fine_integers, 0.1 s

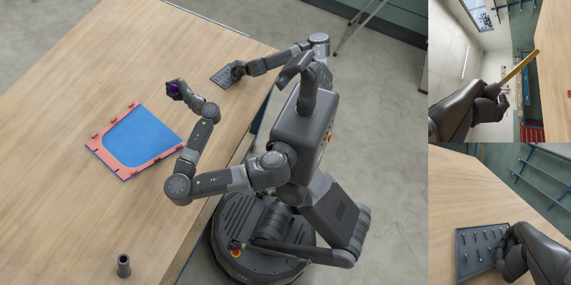R 433 -355 -3, 21 12 -97, 58 -82 3, 0, tips 19 40 104, 19 53 106, 7 44 67, -10 40 59, -21 39 54. L 565 83 244, 88 31 -37, -46 77 -45, 0, tips 35 -61 104, 20 -35 71, 5 -34 71, -9 -30 68, -21 -28 67. Base. Camera -8 1180 1631, 17 -57 -80, -89 -44 12
43253,-35529,-339,-29248,-9333,-3711,0,1932,3974,10424,1948,5268,10602,673,4372,6712,-996,4003,5943,-2083,3938,5377,56516,8316,24447,-7989,17765,-1137,0,3540,-6129,10411,1974,-3513,7101,546,-3411,7130,-888,-2962,6823,-2064,-2817,6703,0,0,0

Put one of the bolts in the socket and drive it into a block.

43156,-35638,-1226,-29339,-9350,-3622,0,2026,5512,9559,2223,3933,9732,674,4372,6413,-999,4057,5764,-2084,4055,5213,56549,8256,24476,-8003,17824,-1118,0,3419,-6375,10305,1962,-4388,5780,485,-4416,5437,-1014,-4153,4816,-2164,-3907,4692,15,-12,-1
